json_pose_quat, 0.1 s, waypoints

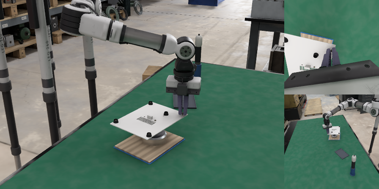R 750 -183 115, 1 0 -100, 97 25 1, 6. Base. Camera 1153 -1236 670, -43 81 -40, 88 47 -1
{"arm": {"position": [0.750, -0.183, 0.115], "rotation": [0.003, 0.612, 0.791, 0.004], "gripper": 0.006}, "base": [0.000, 0.000, 0.000]}

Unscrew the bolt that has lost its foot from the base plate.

{"arm": {"rotation": [0.005, 0.202, 0.979, -0.001], "gripper": 0.000}, "base": [0.000, 0.000, -0.001]}
